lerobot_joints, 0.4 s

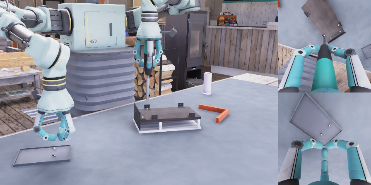R joints 100 47 -123 76 -99 79 103, 558 -389 55, -1 1 -100, 20 98 1, 10, tips 0 -13 133, 12 7 133, -11 7 132. L joints 105 12 -93 92 -111 108 14, 476 -11 225, 0 0 -100, 85 -52 0, 25, tips 0 20 146, 18 -11 146, -18 -10 145. Torso joints 302. Base. Camera 1268 -629 389, -78 57 -26, 59 81 1
{"right_j1.pos": 99.6, "right_j2.pos": 47.4, "right_j3.pos": -122.5, "right_j4.pos": 76.0, "right_j5.pos": -99.1, "right_j6.pos": 79.4, "right_j7.pos": 103.0, "right_grip.pos": 7, "right_thumb_x.pos": 0.0, "right_thumb_y.pos": -13.1, "right_thumb_z.pos": 132.5, "right_index_x.pos": 11.8, "right_index_y.pos": 6.7, "right_index_z.pos": 132.6, "right_middle_x.pos": -11.2, "right_middle_y.pos": 6.6, "right_middle_z.pos": 132.5, "left_j1.pos": 104.8, "left_j2.pos": 11.6, "left_j3.pos": -92.9, "left_j4.pos": 92.0, "left_j5.pos": -110.7, "left_j6.pos": 108.1, "left_j7.pos": 14.0, "left_grip.pos": 17, "left_thumb_x.pos": 0.0, "left_thumb_y.pos": 19.7, "left_thumb_z.pos": 146.0, "left_index_x.pos": 17.8, "left_index_y.pos": -11.0, "left_index_z.pos": 145.9, "left_middle_x.pos": -17.7, "left_middle_y.pos": -9.9, "left_middle_z.pos": 145.3, "t1.pos": 302.4, "forward.pos": 0.0, "left.pos": 0.0, "turn_left.pos": 0.0}

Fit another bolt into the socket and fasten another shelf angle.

{"right_j1.pos": 95.9, "right_j2.pos": 47.3, "right_j3.pos": -123.0, "right_j4.pos": 73.1, "right_j5.pos": -97.8, "right_j6.pos": 75.2, "right_j7.pos": 101.9, "right_grip.pos": 8, "right_thumb_x.pos": 0.0, "right_thumb_y.pos": -13.0, "right_thumb_z.pos": 132.6, "right_index_x.pos": 11.9, "right_index_y.pos": 6.7, "right_index_z.pos": 132.8, "right_middle_x.pos": -11.1, "right_middle_y.pos": 6.6, "right_middle_z.pos": 132.5, "left_j1.pos": 104.7, "left_j2.pos": 11.6, "left_j3.pos": -92.9, "left_j4.pos": 92.1, "left_j5.pos": -110.7, "left_j6.pos": 108.0, "left_j7.pos": 14.1, "left_grip.pos": 7, "left_thumb_x.pos": 0.0, "left_thumb_y.pos": -4.9, "left_thumb_z.pos": 132.6, "left_index_x.pos": -13.1, "left_index_y.pos": 6.2, "left_index_z.pos": 123.9, "left_middle_x.pos": 11.7, "left_middle_y.pos": 6.6, "left_middle_z.pos": 123.8, "t1.pos": 304.1, "forward.pos": 0.0, "left.pos": 0.0, "turn_left.pos": 0.0}
